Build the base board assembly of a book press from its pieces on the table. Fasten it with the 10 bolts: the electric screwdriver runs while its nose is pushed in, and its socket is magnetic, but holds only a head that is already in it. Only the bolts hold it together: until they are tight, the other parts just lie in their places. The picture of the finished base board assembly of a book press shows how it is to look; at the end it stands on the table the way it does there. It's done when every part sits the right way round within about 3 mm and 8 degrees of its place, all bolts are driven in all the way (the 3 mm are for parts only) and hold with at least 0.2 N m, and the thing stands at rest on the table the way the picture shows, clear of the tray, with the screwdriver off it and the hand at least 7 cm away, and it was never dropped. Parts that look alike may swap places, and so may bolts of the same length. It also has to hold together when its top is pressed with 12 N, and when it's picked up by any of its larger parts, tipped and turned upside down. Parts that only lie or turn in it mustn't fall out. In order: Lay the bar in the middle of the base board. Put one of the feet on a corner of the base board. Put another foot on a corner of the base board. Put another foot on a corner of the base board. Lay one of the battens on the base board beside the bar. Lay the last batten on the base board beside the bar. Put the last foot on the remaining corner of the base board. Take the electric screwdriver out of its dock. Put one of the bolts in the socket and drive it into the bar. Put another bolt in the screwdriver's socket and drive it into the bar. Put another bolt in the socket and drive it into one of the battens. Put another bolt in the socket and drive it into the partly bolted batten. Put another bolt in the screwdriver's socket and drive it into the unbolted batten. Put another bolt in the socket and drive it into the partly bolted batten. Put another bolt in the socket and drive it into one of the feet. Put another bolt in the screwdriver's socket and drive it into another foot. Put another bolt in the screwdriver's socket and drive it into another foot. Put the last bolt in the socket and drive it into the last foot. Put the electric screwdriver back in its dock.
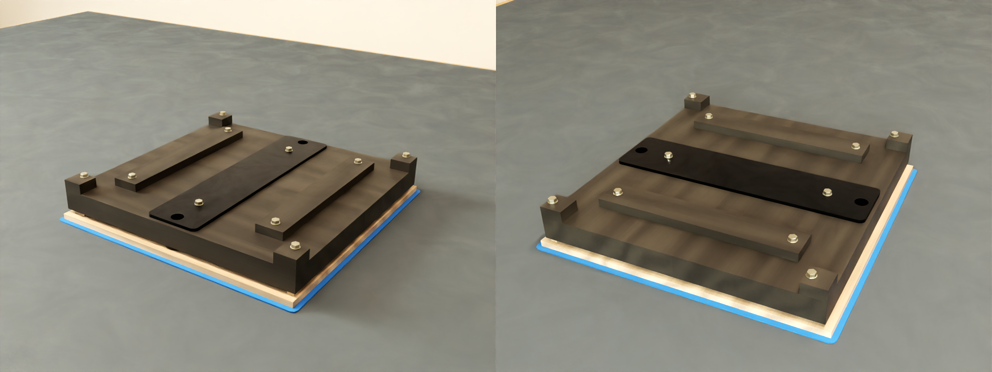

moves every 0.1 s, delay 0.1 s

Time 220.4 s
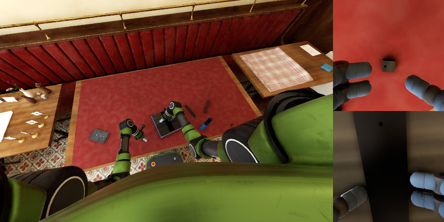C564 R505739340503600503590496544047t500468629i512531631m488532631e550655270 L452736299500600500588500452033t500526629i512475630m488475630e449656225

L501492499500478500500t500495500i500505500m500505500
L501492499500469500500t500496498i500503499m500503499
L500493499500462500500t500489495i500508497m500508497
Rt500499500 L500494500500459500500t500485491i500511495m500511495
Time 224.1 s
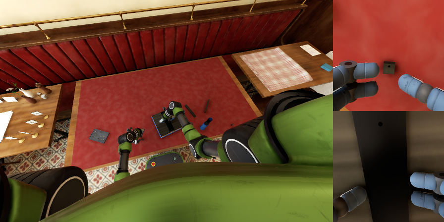C564 R505739340503600503590496544047t500468629i512531631m488532631e550655270 L448734299500600499547500588020t500519630i512482630m488482630e452652202

L507521496
L508525495
L507525496
L505521497
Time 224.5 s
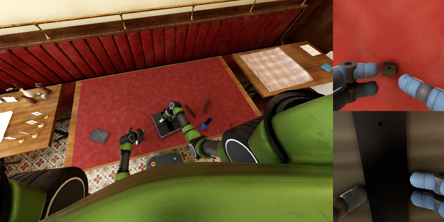C564 R505739340503600503590496544047t500468629i512531631m488532631e550655270 L450739298500600499547501588020t500519630i512482630m488482630e451653203

L503516498
L501510498
Rt500500501
hold
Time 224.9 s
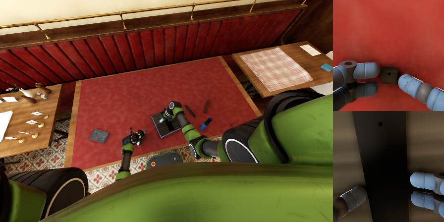C564 R505739340503600503590496544047t500468629i512531631m488532631e550655270 L451744298500600499547501588020t500519630i512482630m488482630e451653204

Lt500494499i500505500m500505500
hold
Lt500495500
Lt500495500i500505500m500505500
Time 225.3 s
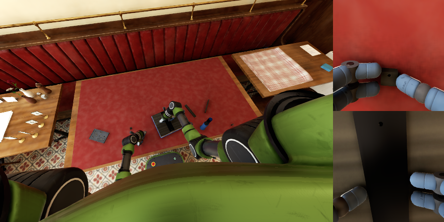C564 R505739340503600503590496544047t500468629i512531631m488532631e550655270 L451745298500600499547500588013t500516629i512485630m488485630e451653204

Lt500498499i500501499m500501499
Lt500497498i500502499m500502499
Li500502498
Lt500497499i500504499m500504499
